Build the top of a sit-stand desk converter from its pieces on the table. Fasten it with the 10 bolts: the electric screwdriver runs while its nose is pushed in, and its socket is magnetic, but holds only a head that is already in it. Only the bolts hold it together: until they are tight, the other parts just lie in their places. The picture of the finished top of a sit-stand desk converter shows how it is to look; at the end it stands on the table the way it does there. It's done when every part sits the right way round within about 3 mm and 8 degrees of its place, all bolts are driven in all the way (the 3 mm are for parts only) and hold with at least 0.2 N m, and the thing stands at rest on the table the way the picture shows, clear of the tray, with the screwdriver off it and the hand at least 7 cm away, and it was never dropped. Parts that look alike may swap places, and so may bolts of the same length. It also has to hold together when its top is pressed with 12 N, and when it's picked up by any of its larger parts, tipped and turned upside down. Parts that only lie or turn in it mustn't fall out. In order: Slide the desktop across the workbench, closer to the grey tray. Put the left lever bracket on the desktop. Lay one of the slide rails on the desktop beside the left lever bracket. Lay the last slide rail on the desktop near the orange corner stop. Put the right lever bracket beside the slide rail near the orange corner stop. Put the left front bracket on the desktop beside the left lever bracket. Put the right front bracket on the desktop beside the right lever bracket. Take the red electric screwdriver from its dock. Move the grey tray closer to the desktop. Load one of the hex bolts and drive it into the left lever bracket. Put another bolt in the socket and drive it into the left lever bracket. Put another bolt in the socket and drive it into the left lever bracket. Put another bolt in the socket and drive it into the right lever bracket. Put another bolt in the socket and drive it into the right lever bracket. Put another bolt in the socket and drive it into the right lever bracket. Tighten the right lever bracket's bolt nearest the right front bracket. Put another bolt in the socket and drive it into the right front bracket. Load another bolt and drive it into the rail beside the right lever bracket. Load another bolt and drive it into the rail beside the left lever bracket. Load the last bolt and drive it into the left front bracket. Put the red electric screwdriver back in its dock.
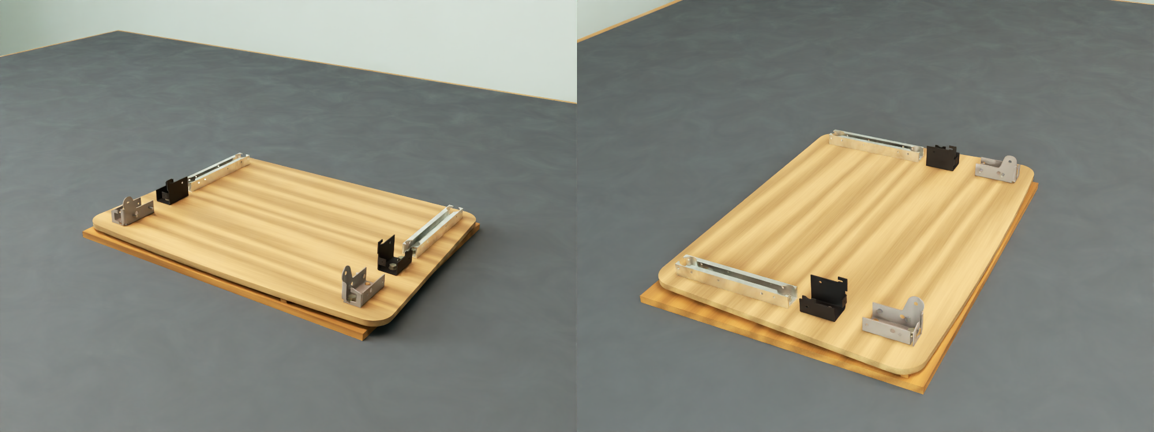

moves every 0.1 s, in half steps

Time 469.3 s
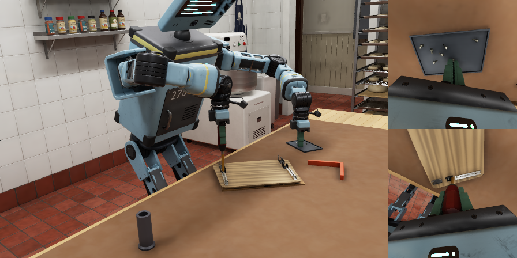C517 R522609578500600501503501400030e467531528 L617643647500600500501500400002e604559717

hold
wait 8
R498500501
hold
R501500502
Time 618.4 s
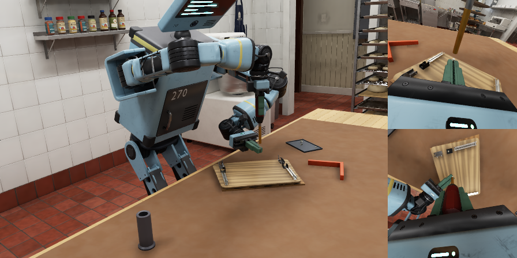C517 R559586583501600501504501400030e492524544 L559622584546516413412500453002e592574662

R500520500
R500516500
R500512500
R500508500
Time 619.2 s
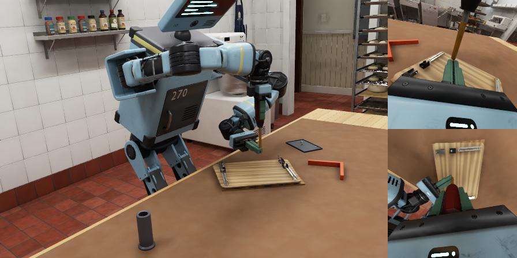C517 R559589584501600501523500403030e493527543 L559622584546517413412500453002e592574662

R499502503500456500500e501500502
R497502503500456500500 Le502504506
R496502501500460500500
R496506500500470500500
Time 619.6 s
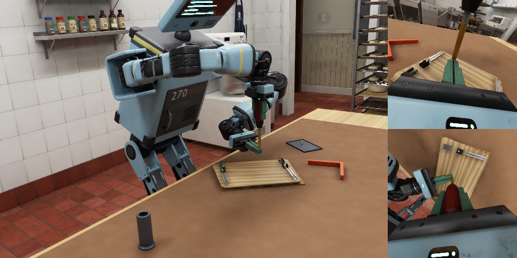C517 R559590584501600500552500414030e493528543 L559622584546516413412500453002e592575662

R499498498
R500502500503504501500e501496502
R502502499503534501500
R501500502500564500500
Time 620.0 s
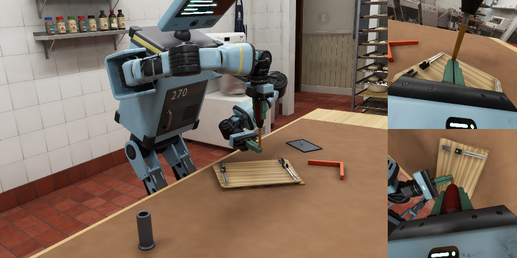C517 R559590584501600501539500408030e492527543 L559622584546516413412500453002e592574662

R501502502500582500500e501490504
R502498499502590499500
R502498499502594499500e500486504
R502500499502596499500 Le502502499
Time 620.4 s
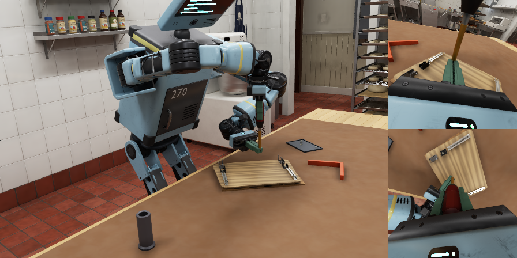C517 R559589583501600500471500404030e493525544 L559621584547516413412500453002e592573662

R500500500502594499500e500484504
R500502500502590499500 L498502501500502500500e504506500
R502492499499558498500e500484504
R499506503502522499500 L497506503
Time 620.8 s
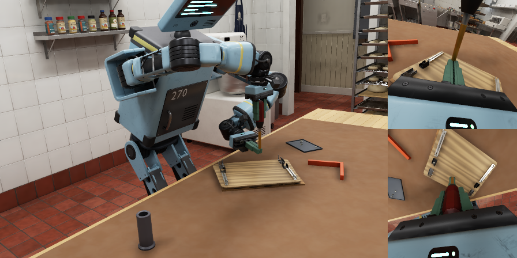C517 R559590583500600500426500433030e493523545 L559622584546516413411500454001e592574662

R502494499
hold
hold
hold
hold
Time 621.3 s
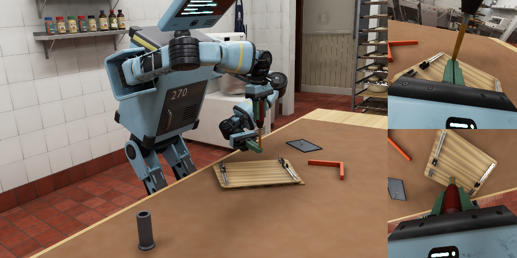C517 R559590583500600501426501433030e492522545 L559622584546516413411500453001e592574663

hold
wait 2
L500500500500500500514
L500500500500500500512
hold
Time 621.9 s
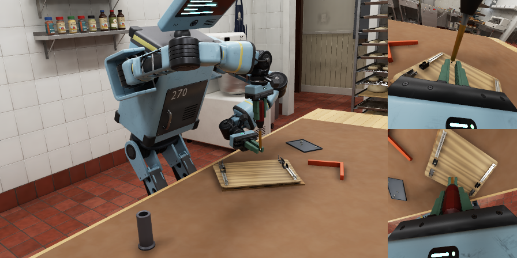C517 R559590583501600501426501433030e492522544 L559622584546516413411500453013e592574662

hold
hold
R500494500
R500490500
R501482502
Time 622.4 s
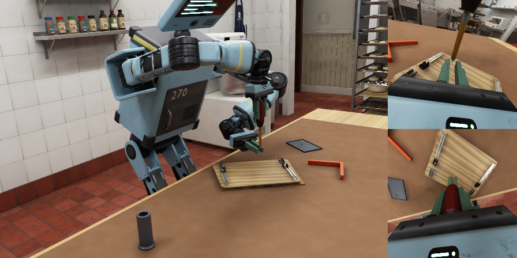C517 R559588583501600501426501433030e492522544 L559622584546516413411500454013e592574662

R501476502
R501478502
R500484500
R498490501
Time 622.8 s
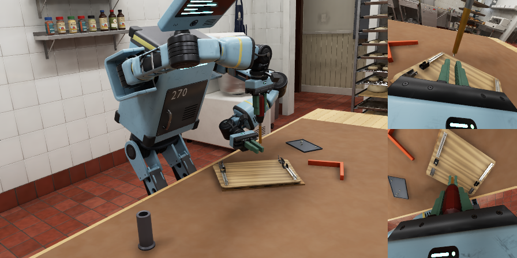C517 R559585583501600501426501433030e492520545 L559622584546516413411500453013e592574663

hold
hold
hold
hold
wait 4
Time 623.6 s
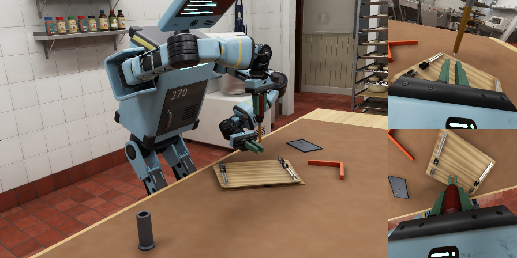C517 R559584583501600501426501433030e492520545 L559622584546516413411500453013e592574663

hold
hold
hold
hold
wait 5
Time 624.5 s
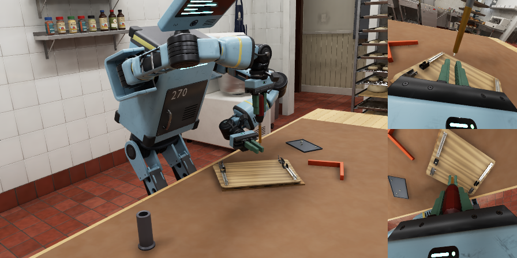C517 R559584583501600501426501433030e492520545 L559622584546516413411500453013e592574663

R504500499500496500500 L497500503
R512504498500488500500 L495500510e504514509
R526512496498474501500e520512514 L495502519501498502500e504522522
R544520496498458501500 L499500530503494503500e505522530
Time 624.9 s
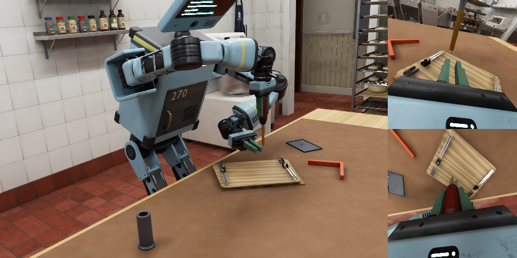C517 R563587583501600500437501422030e494522546 L558622587547517413412500452013e593576665

R558522495499442498500 L512498543505488507503
R565536492500430500500 L529506558511478513500
R567538489499428498500 L546504564516468520494
R560540490499436498500e541536540 L560508567518460523500e517498545
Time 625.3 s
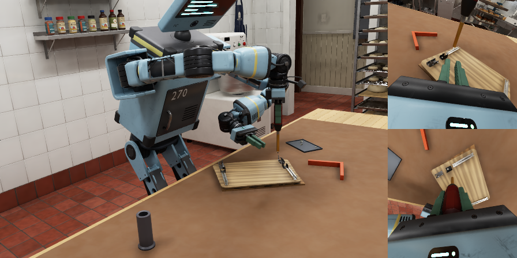C517 R577595581501600501483501401030e503531553 L566623600560531426423495436010e595579674

R548534492497452499500 L567510568518456523500
R530528495497470499500 L568508570519454523500
R514522497500484500500 L569506572519454523500
R506512498 L569504572517452521500
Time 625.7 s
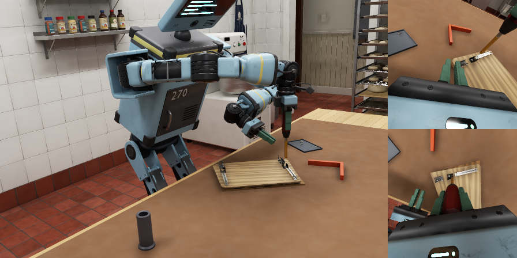C517 R583600580501600500503500400030e509536559 L579624613572549451447494416010e599578685

L567508573518454523500e514486548
L564512572515460528503
R500498500 L563514568508468533500
L561520569505474541500
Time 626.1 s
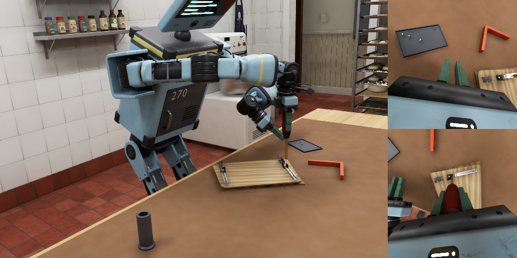C517 R583601580501600501503501400030e509537559 L595627631567572481478495403013e602574699

L556522568505480547496
L555522565504482550500
L555520565503482552500
L555520565503482552500
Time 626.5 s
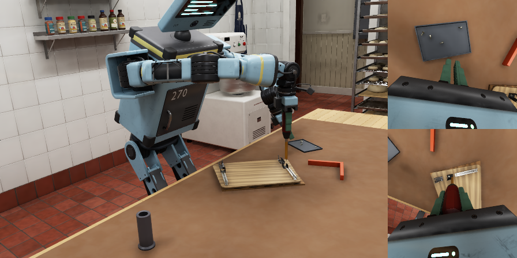C517 R583601580501600501503501400030e509537559 L606631643542590491493493400009e602564721

L552520563505480552500
L548518559505482547500
L541514551506484538500
L528514539504488528500
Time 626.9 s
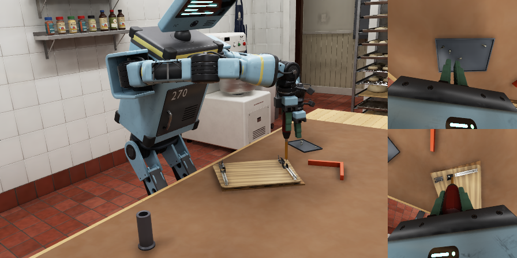C517 R583601580501600501503500400030e509537559 L618636657506600498510498400009e600560731

L515514522503494518500
L505510509504496509500
L501506502e504496494
L500504500500500500500
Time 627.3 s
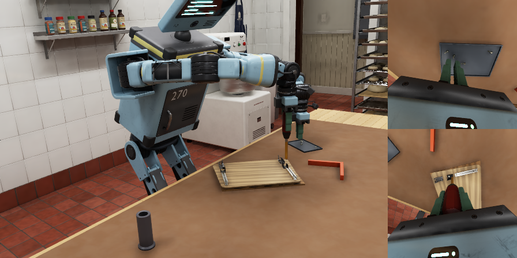C517 R583601580501600501503501400030e509537559 L619638659500600500512500401009e600560730

hold
hold
hold
hold
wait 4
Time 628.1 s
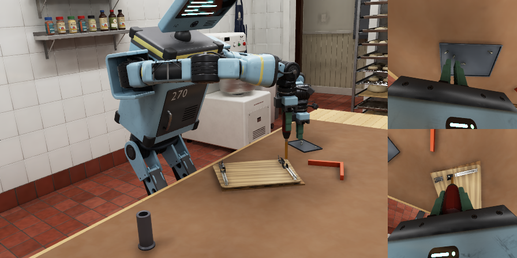C517 R583601580501600501503500400030e509537559 L619638659500600500512500401009e600559730

hold
hold
hold
hold
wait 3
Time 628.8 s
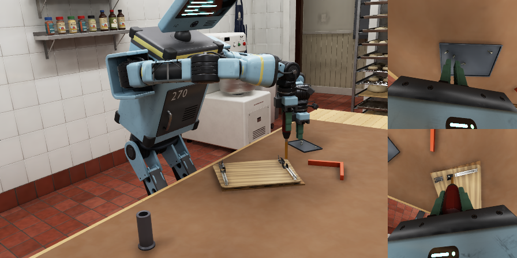C517 R583601580501600501503500400030e509537559 L619638659500600500512500401009e600559730

hold
hold
hold
hold
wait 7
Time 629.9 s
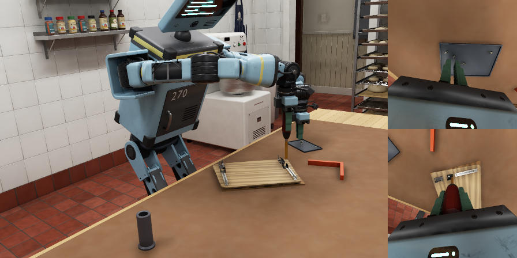C517 R583601580501600501503500400030e509537559 L619638659500600500512500401009e600559730

hold
hold
hold
hold
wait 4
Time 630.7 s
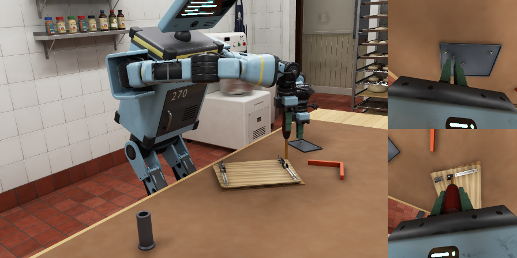C517 R583601580501600501503500400030e509537559 L619638659500600500512500401009e600559730

hold
hold
hold
hold
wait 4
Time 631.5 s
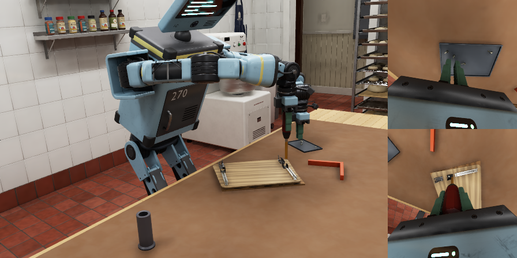C517 R583601580501600501503500400030e509537559 L619638659500600500512500401009e600559730

hold
hold
hold
hold
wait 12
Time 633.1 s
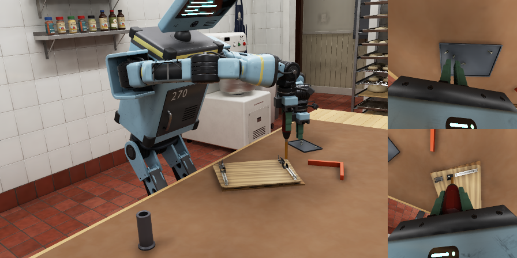C517 R583601580501600501503500400030e509537559 L619638659500600500512500401009e600559730

hold
hold
hold
hold
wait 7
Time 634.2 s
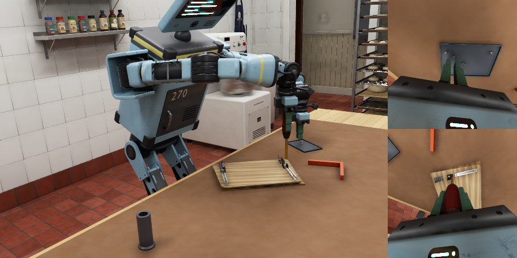C517 R583601580501600501503500400030e509537559 L619638659500600500512500401009e600559730

hold
hold
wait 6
R500500500 L500502500
R500504500 L500506500500498500500
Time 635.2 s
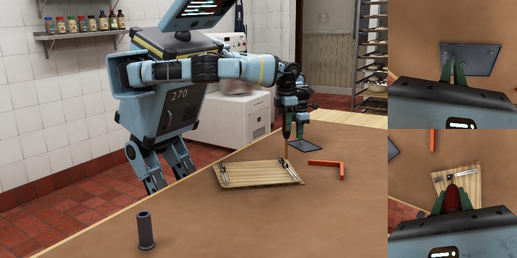C517 R583601580501600501503500400030e509537559 L619638659500600500512500401009e600559730

R498508501 L500508500500496500500
R500508500 L497510499500496500500
R500506500 L497510499
R500508500 L499510498500498500500
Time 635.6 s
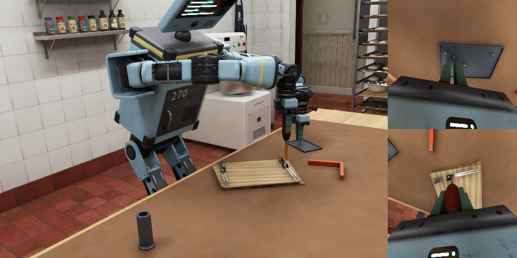C517 R583603580501600500503500400030e509538559 L619640659500600500514500401009e600560730

R500510500 L499510498
R500510500 L498510501
R498508501 L498510501
R498508501 L500510500
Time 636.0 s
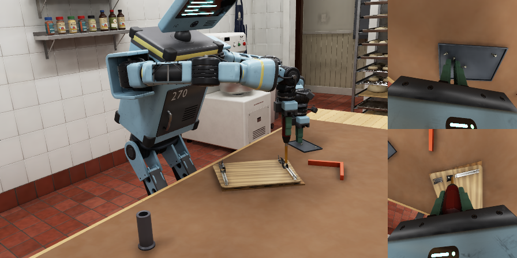C517 R583605580501600501503501400030e509540559 L619642659500600500515500401009e600561729

R500508500 L500508500
R502508499
R501508502
R500494500 L500500500
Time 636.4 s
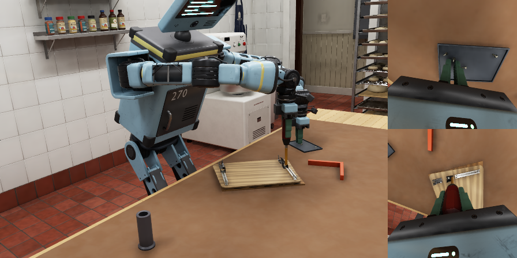C517 R583607580501600500503500400030e509541559 L619643659500600500515500401009e600562729

R500490500
hold
hold
hold
hold
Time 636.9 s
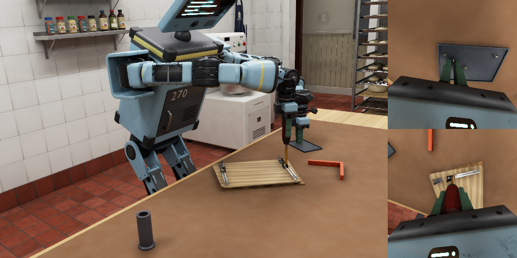C517 R583607580501600501503500400030e509541559 L619643659500600500515500401009e600562729

L500500500500500500503
L500500500500500500503
L500500500500500500495
hold
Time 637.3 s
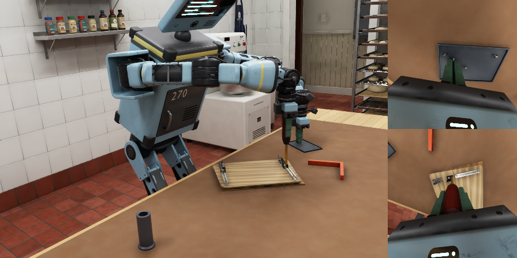C517 R583607580501600501503500400030e509541559 L619643659500600500515500401003e600562729

L500500500
hold
hold
hold
hold
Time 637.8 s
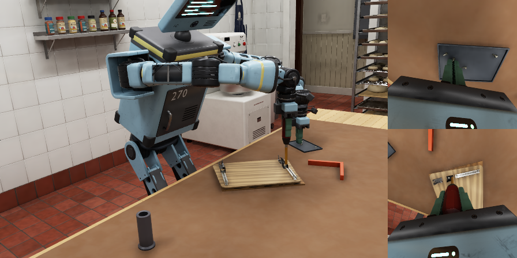C517 R583607580501600501503500400030e509541559 L619643659500600500515500401003e600562729

L503502501
L504502500
L507502502
L507504502
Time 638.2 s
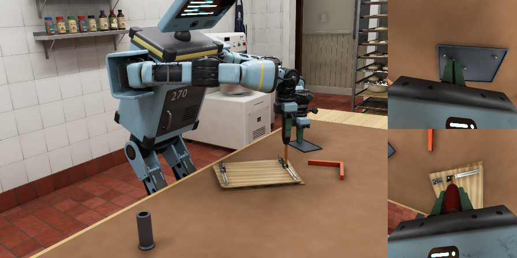C517 R583607580501600501503500400030e509541559 L619643659500600500515500401003e600562729

L507504502
L505506502500500500495
hold
hold
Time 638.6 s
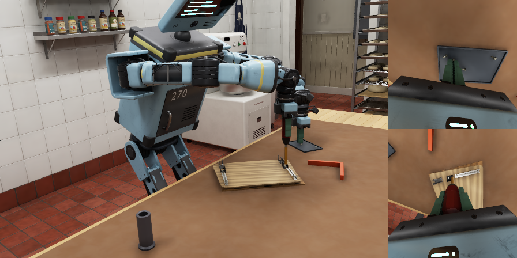C517 R583607580501600501503500400030e509541559 L620643659500600500515500401002e600562729

hold
hold
L500506500
hold
hold
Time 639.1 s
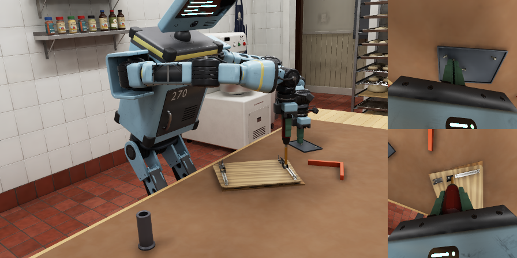C517 R583607580501600501503500400030e509541559 L620643659500600500515500401002e600562729

hold
hold
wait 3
R500502500
R500504500
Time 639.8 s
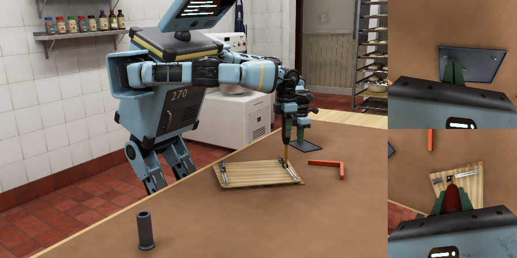C517 R583607580501600500503500400030e509541559 L620643659500600500515500401002e600562729

R502508499
R502508499
R500508500
R500508500
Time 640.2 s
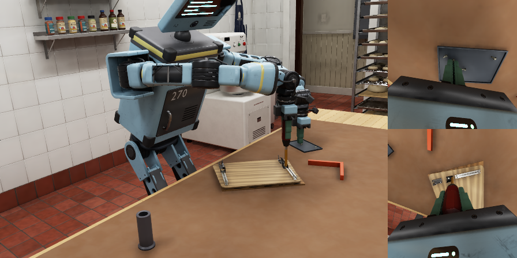C517 R583609580501600500503500400030e509542559 L620643659500600500515500401002e600562729

R500510500
R500508500
R500498500 L500500500
hold
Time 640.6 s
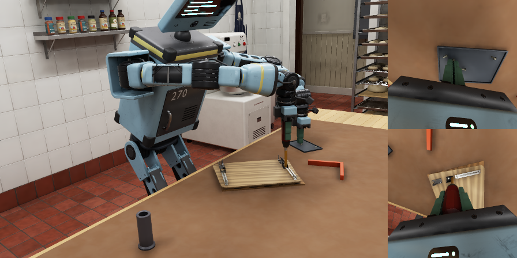C517 R583610580501600500503500400030e509543559 L620643659500600500515500401002e600562729

R502500499
hold
hold
hold
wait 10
